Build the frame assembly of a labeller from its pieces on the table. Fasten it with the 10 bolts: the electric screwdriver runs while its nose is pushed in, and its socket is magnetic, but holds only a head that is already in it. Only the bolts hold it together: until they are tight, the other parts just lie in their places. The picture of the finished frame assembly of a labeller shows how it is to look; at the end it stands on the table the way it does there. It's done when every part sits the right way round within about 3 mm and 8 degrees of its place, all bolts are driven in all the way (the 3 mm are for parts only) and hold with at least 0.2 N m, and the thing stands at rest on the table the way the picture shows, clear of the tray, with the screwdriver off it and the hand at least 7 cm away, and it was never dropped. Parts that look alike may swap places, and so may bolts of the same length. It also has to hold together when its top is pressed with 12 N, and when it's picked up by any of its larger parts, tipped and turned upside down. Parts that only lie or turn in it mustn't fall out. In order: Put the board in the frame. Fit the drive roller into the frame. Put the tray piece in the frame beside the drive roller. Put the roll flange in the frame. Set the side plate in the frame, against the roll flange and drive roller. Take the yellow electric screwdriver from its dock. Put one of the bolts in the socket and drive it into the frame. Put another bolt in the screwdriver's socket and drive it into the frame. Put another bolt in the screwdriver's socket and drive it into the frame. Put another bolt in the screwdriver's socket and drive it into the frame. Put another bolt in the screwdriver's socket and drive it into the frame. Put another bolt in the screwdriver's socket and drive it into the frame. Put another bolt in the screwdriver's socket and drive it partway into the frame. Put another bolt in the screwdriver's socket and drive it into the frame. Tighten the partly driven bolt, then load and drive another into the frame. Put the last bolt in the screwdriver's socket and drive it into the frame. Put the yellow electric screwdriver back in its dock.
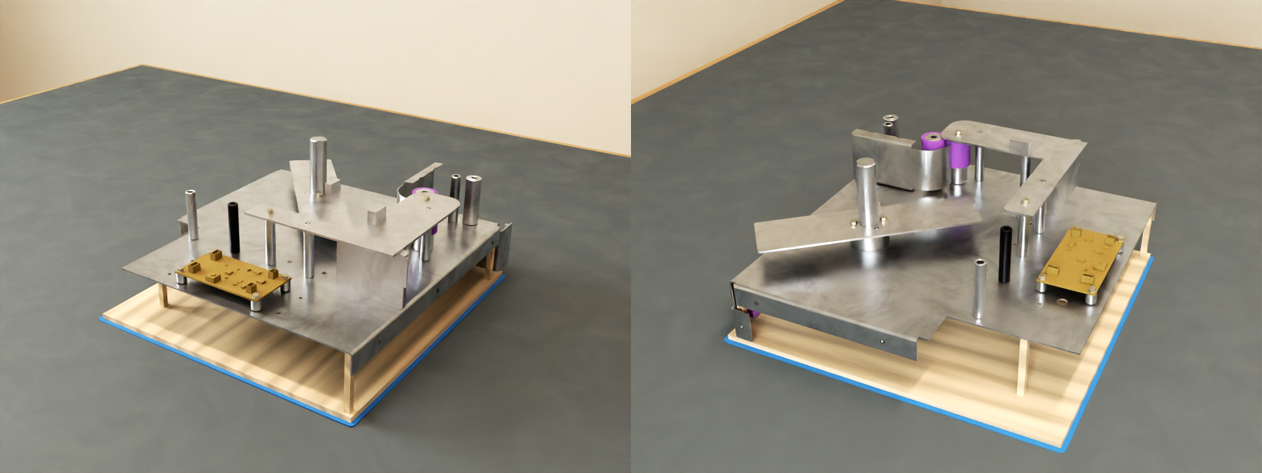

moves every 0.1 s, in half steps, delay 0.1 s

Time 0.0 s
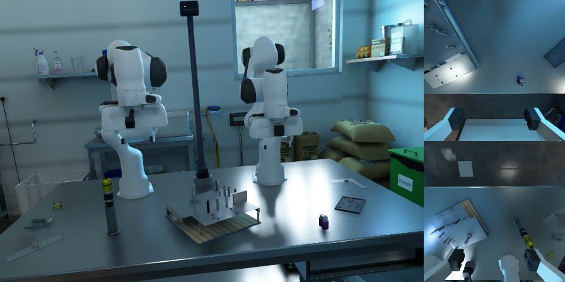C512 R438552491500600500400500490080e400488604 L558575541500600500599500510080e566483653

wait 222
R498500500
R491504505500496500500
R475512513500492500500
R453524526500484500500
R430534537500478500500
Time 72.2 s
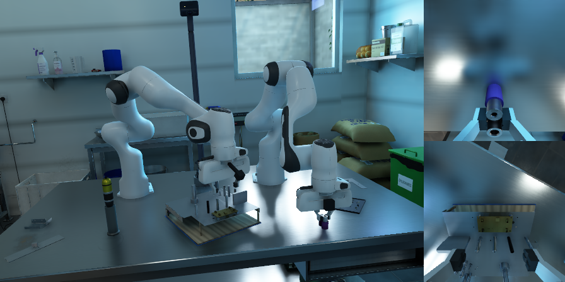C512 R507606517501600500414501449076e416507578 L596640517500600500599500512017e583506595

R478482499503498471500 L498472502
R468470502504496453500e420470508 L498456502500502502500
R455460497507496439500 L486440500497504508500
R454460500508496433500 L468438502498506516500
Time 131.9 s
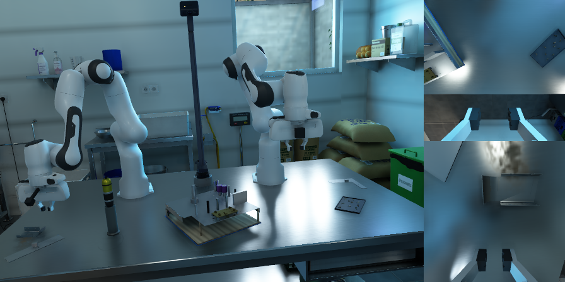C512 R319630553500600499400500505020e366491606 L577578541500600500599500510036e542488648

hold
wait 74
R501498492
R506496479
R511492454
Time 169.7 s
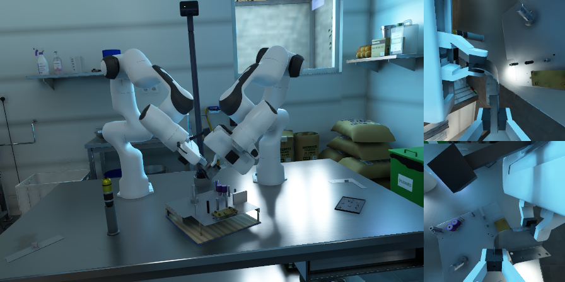C512 R490583529570571506509500400001e404486611 L499584515428569493566571525009e578493611

hold
hold
hold
hold
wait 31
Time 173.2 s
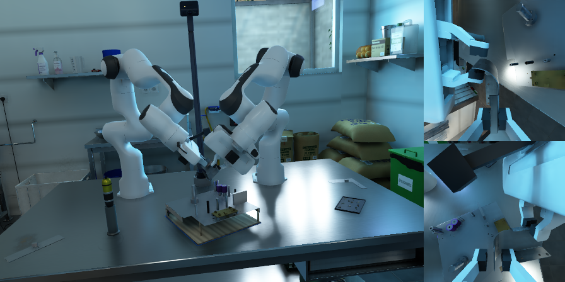C512 R490583529570571506509500400019e404486611 L499584515428569493566571524009e578493611

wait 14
R500498500
R496494500
R488484499
R471470497
R457456495
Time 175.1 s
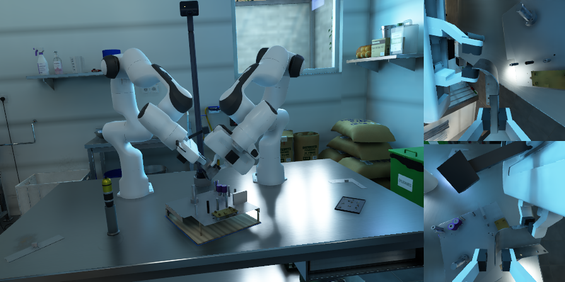C512 R489581529570571506509500400019e404486613 L498584515428569493566571524009e578493611

R443446495e504490562 L500500502498502500500
R437440496502500500513 L499502508494506497500
R437440496504504501500 L496506519485516492500
R437452496513514504500 L493508529474528485500
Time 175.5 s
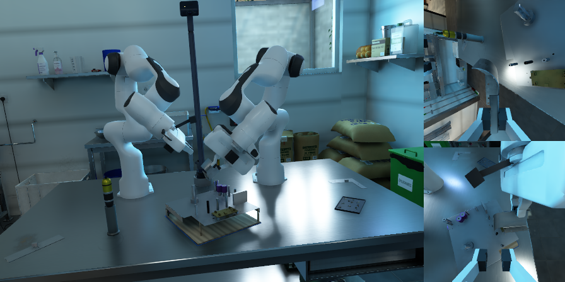C512 R477569528570571506508500400019e404484625 L498584516429570493568571520009e578493612

R435480496523526507500 L493510539463540480500
R429506495531538510500 L494514547459548479500
R427522495538546513500 L494518551459552477500
R427522493538550513500 L492518553461554477500
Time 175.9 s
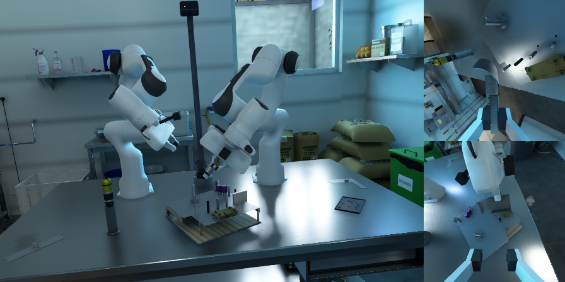C512 R462566527567574504486518403032e405483633 L497587525437577494577560478009e574490617

R426520491538552513500 L490514552463556476500
R428512489538552513500e511502509 L492514551467556476500
R426510489536554514500 L492514551469558478500
R426510489536554512500 L494512551469560478500
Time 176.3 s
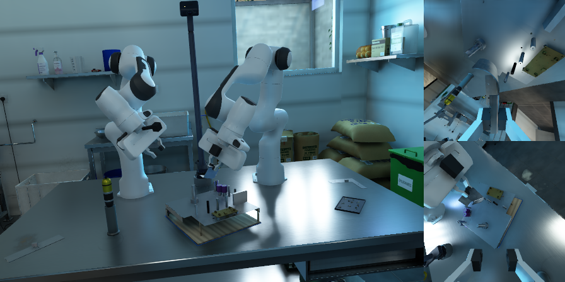C512 R447570525561579501448541425032e406484634 L495590536449586495566536434009e568487625

R424510491534556512500 L494512551471560477500
R425508493531556510500 L494514553473560477500
R429508495531556510500 L497514555475562479500e436500570
R429508493531558510500 L497512555479564478500
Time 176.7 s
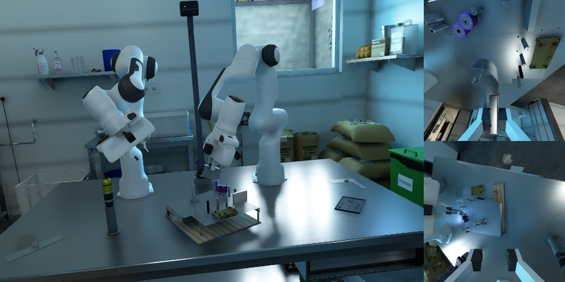C512 R431572523555584497421550464032e407484636 L494593547462592496532510406009e557485637

R430504490529558509500 L494512551481564478500
R428504489527558509500 L494514549483564478500
R428508489527558507500 L492514551485566478500e479506543
R428508491525560507500 L492514551487566479500
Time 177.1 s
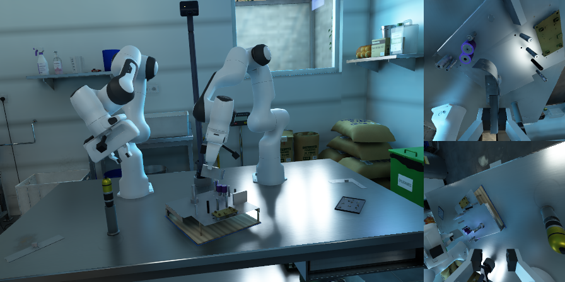C512 R415573522548588493413548513032e408484635 L493596558475597498485494401009e549485648

R425510493525562507500e509502489 L492514549490566481500
R423510495525562505500 L494514549492566481500
R423510493523562503500 L490514552494566481500
R425508493521560504500 L490516548496562480500e494504521
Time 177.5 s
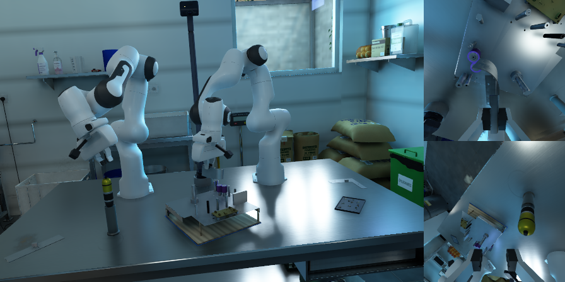C512 R399575520541591490429539559032e409484633 L491599569489599499438493422009e546486655

R427506493519562504500 L492522537498550484500
R429506493519562504500 L495526527501536490500
R429506493519562504500 L500522514501518496500
R427510493516564502500 L499514504500506498500
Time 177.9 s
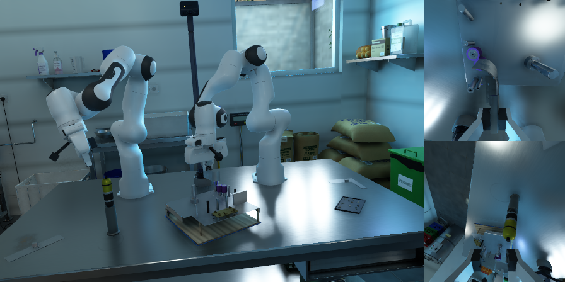C512 R384577519534593486464527589032e408484629 L490604576499600500415499447009e546486656

R427520493514564500500e489500475 L500506500
R427536493512564501500
R426556491512564501500
R425572493510564499500
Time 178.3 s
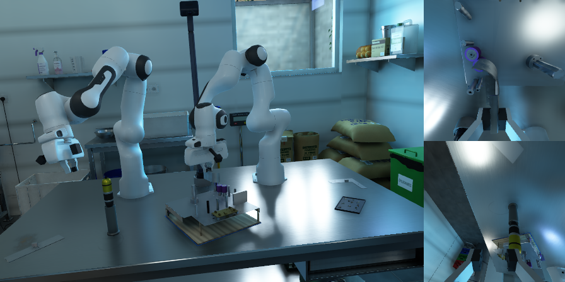C512 R368582517526595482510516598032e404484624 L490605576500600500415500448009e546486654

R427582493510564499500
R429586493508564499500
R429588493506562497500
R429586493504562498500
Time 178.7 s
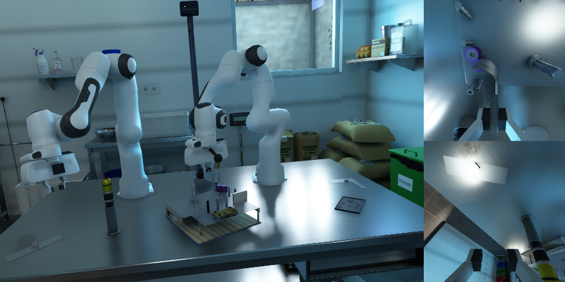C512 R352599516518596478555508583032e388484615 L490605576500600500415500448009e546486654

R431584494503564496500
R433584494503564496500
R433584492501564496500
R437582492500558496500e451544442
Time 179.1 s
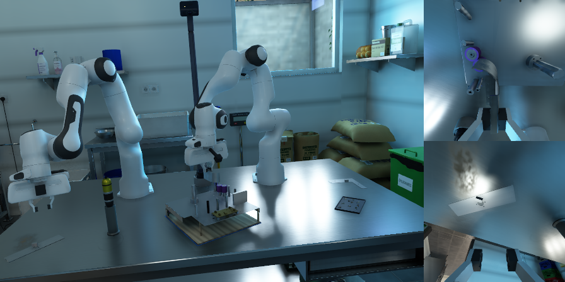C512 R337616514511596475587503549032e368490606 L490605576500600500415500448009e546486654

R449574492500546496500e470542439
R465558494500532498500e484534450
R479538496498516500500
R492520497498506502500e500512482
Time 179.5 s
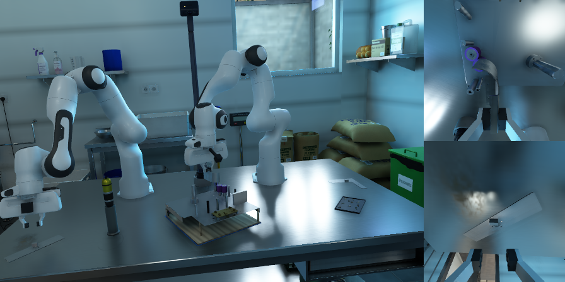C512 R327630513506596472598500520032e360499595 L490605576500600500415500448009e546486654

hold
hold
R500500502
hold
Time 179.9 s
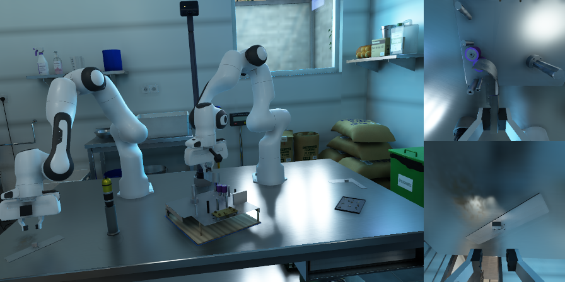C512 R327632513505596471598501519032e359501592 L490605576500600500415500448009e546486654

hold
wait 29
L500502500500502500500
L498510500
L500524500e499500474
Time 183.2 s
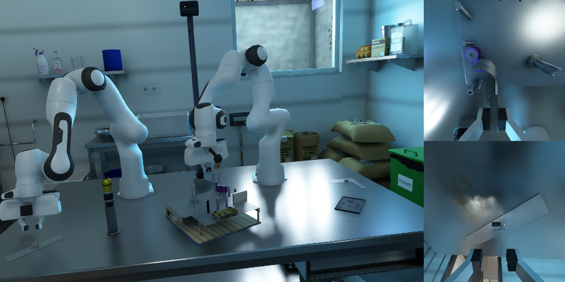C512 R327632513505596471598501519032e360500592 L490606576500600500414500449009e546486654

L500536500498500500500
L500542500
L500542500498500502500
L502538500
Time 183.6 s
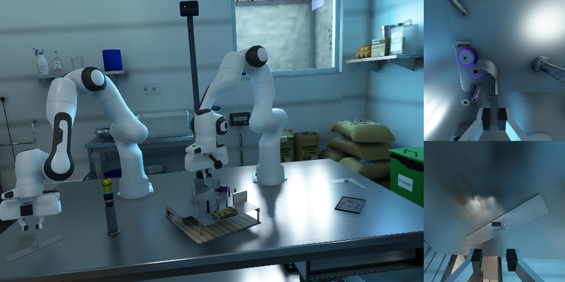C512 R327632513505596471598501519032e360500592 L490613576500600499414500449009e545486647

L506534499
L508524499
L506516499
L502508502
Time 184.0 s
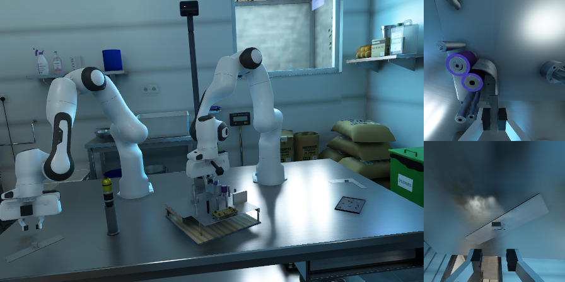C512 R327632513505596471598501519032e360500592 L491619576499600499414499449009e539489646

hold
hold
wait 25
L500502500
hold
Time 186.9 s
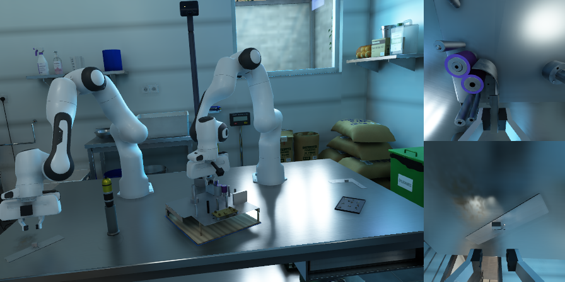C512 R327632513505596471598501519032e360500592 L491620576499600499414499449009e538489646

L498504500
L498506500
hold
L500504502
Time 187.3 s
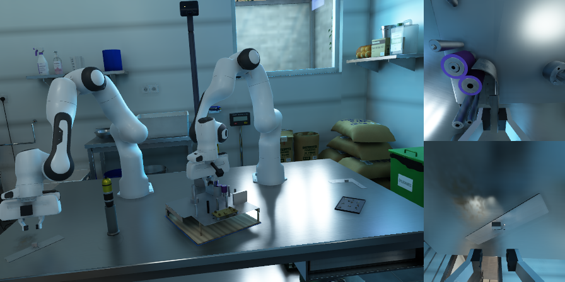C512 R327632513505596471598501519032e360500592 L491621576499600499414499449009e537490646

hold
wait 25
L500504502500500500514
L500504502500500500511
hold
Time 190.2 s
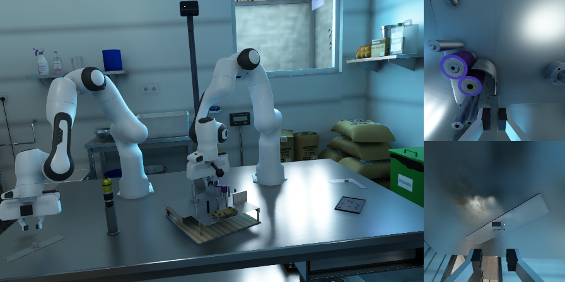C512 R327632513505596471598501519032e360500592 L491621576499600499414499449012e537490646

hold
hold
hold
hold
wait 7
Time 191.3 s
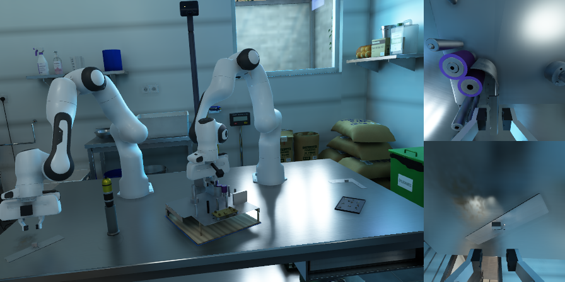C512 R327632513505596471598501519032e360500592 L491622577499600499414499449020e536490646

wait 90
L500498500
R502506498 L500496500
R504516498 L500492500
R508534497e497518476 L500476498
R507544495502498500500 L500458496
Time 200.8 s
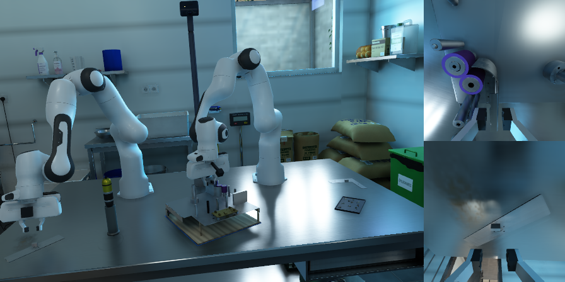C512 R327634513505596471598501519032e359501591 L491620577499600499414499449020e537490646

R507542495e496524470 L500456498e572476475
R502528500500500500500 L504468501e554484483
R502520500 L504472501e518494518
R500520500e498514486 L502470502
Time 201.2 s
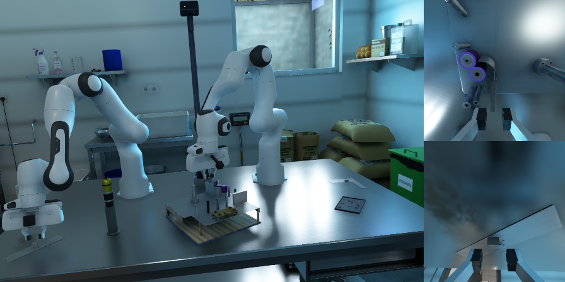C512 R328642512505596472598500520032e358506586 L491612576499600499414498449020e549486643

R500518500 L500468500
R500514500 L500474500
R498510502e503506492 L500482500e502500518
hold
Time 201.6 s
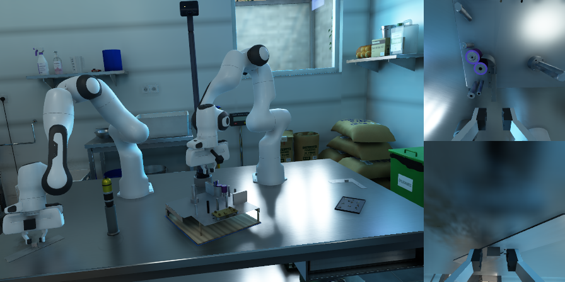C512 R328645512505596472598500520032e357509583 L491606576499600499414498449020e548486652

hold
hold
hold
R500502500500500500468
hold
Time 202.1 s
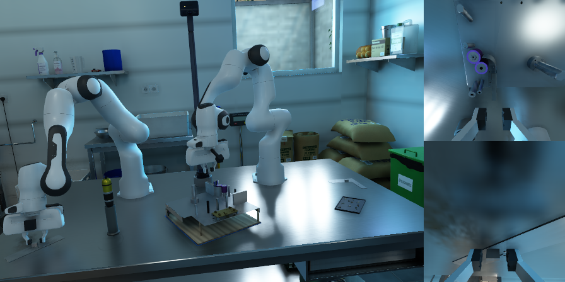C512 R328646512505596472598500520032e357509583 L491606576499600499414499449020e549485652

hold
hold
hold
hold
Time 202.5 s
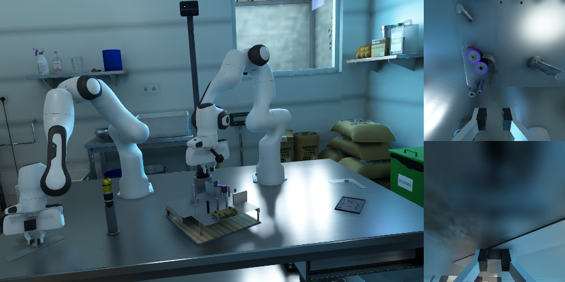C512 R328646512505596472598500519017e357509582 L491606576499600499414499449020e548485652

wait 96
R500498500 L504500500500500500506
R498492500 L512502499
R498480500e522486501 L529504490500496500500
R502462502500498500500 L558508477500492500500
R510444501500494504500 L583512468500488500500
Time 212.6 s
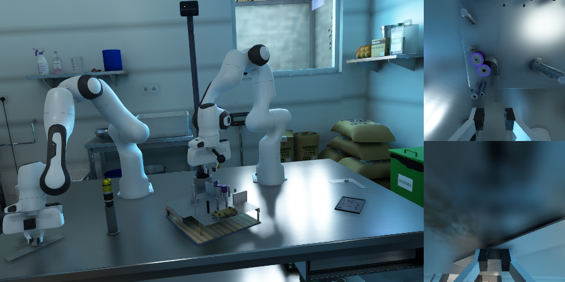C512 R328644513505596472598500520017e359508583 L494606575499600499415498448026e549485653

R521430507501482508500 L597516466500486500500
R536422512499468510500 L601516468500484500500
R547414518500456514500 L603512471502484500500e502500498
R555412521500448518500 L601510471500484498500
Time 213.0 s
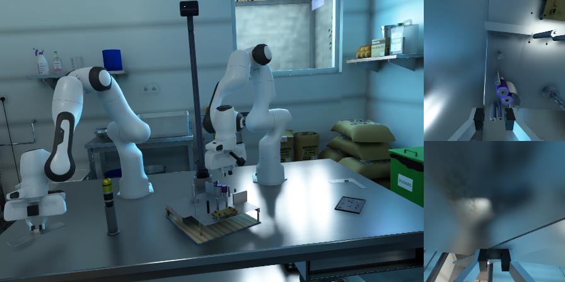C512 R332630514504596472595505532017e368498590 L513609568498600499420498440026e551485652

R561408521500444518500 L601512470500484498500
R563410522500444518500 L603512467500484498500
R565412524500444518500 L603506465500484498500
R567414524502444518500 L603504467500484498500
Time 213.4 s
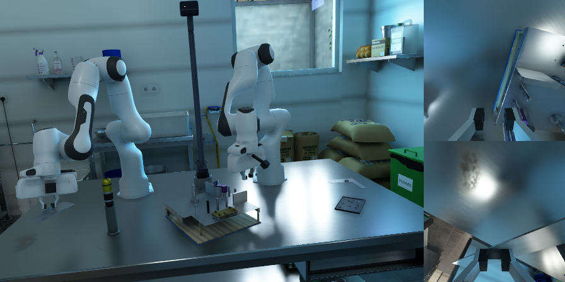C512 R345611518502596473573517566017e381487607 L535612562499600500427499431026e553484648

R567412520502444518500 L604506477500484500500
R565410518502442518500 L606510493500484500500
R563410522504442518500 L610514513500482498500e507500495
R561410525504444518500 L612514525500480498500
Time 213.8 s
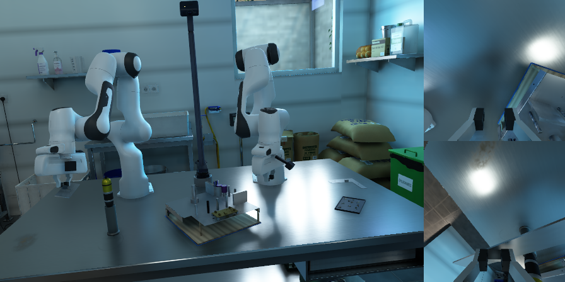C512 R359593523500596474537525590017e393483627 L557613557498600500436499423026e558484643

R563414522502444518500 L609512531500480498500
R565426520504442518500 L607512531500480498500
R567444522506440517500 L606512529500480498500
R569464524506436517500 L608512529500480498500
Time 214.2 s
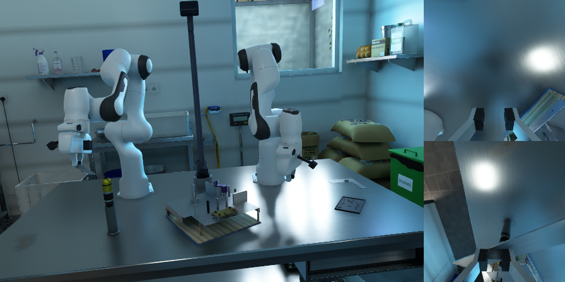C512 R372576528497597475494525597017e400484647 L580616563499600500447499415026e560483642

R571482524504434518500 L611514531502482498500
R574496525506434519500 L611514533502480498500
R574498525506434519500 L609512533500480498500
R572498527506434519500 L607510535500480498500
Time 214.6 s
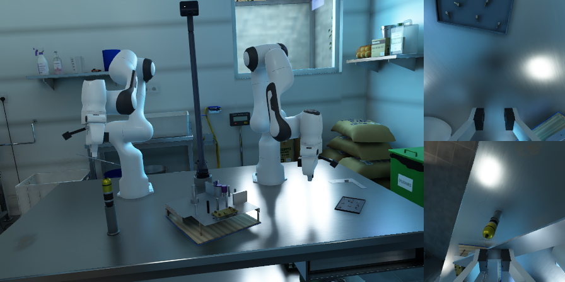C512 R387571533494597477446517583017e400487658 L603619570499600500459500409026e568483639

R572496527508434517500 L602512544500482498500
R572496527508434517500 L595514555500482498500
R574496527508434517500 L585512568500482498500
R576498529510436517500 L574510578500482498500
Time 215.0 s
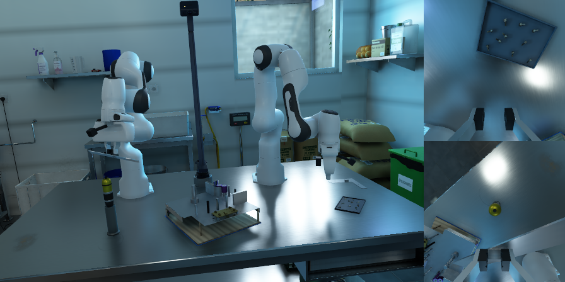C512 R402570539491597478412503547017e397489664 L624621579499600500472500404026e578484637

R576500529510436519500 L567512583502484498500
R574502527510434517500 L565514587502484500500
R574500527510434517500 L563512589502484500500
R572500529512434517500 L564510591500484498500
